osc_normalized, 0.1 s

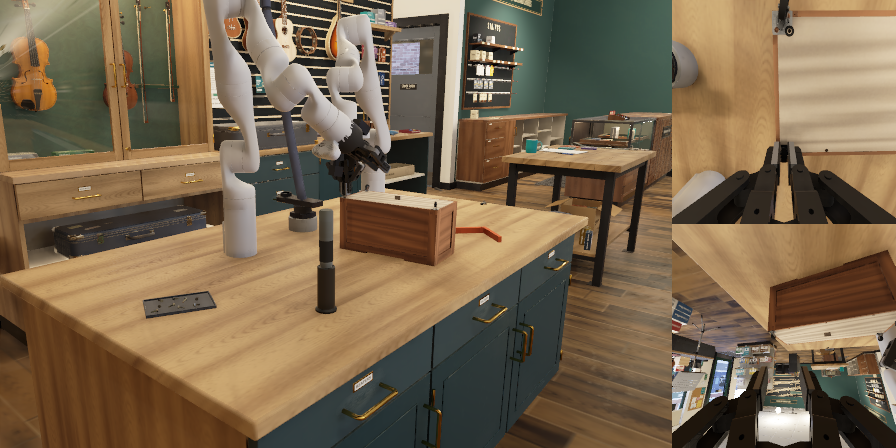R 465 -221 290, 21 78 -59, -97 26 0, 36. L 253 -83 191, 1 1 -100, 99 10 1, 7. Camera 1226 -1304 464, -62 75 -24, 77 64 1

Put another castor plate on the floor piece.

[0.000, 0.000, 0.000, 0.000, 0.000, 0.000, 0.16, 0.000, 0.000, 0.000, 0.000, 0.000, 0.000, 0.49]
